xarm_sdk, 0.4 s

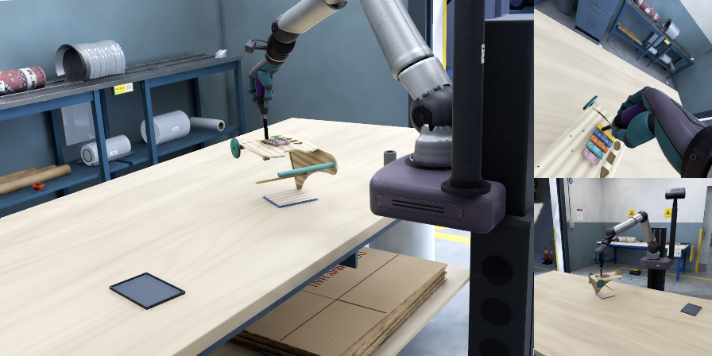R 672 -183 283, -1 1 -100, 96 -29 -1, 26, tips 17 24 124, 20 64 126, 4 65 125, -13 59 122, -28 61 109. Base. Camera -508 1315 622, 59 -75 -28, -80 -60 -6
arm.set_servo_cartesian([672.2, -182.9, 282.8, -179.4, -0.5, 73.0])
arm.set_gripper_position(227)
arm.move_thumb(16.9, 24.4, 124.3)
arm.move_index(20.4, 64.5, 125.6)
arm.move_middle(4.0, 65.5, 125.3)
arm.move_ring(-12.7, 59.0, 122.1)
arm.move_little(-27.8, 61.1, 109.3)
base.move(0.0, 0.0, 0.0)

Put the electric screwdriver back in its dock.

arm.set_servo_cartesian([670.9, -183.1, 285.1, -179.5, -0.6, 73.0])
arm.set_gripper_position(94)
arm.move_thumb(19.4, 61.2, 109.4)
arm.move_index(20.2, 45.4, 118.8)
arm.move_middle(4.6, 54.3, 120.9)
arm.move_ring(-12.7, 58.9, 122.0)
base.move(0.0, -0.2, 0.0)
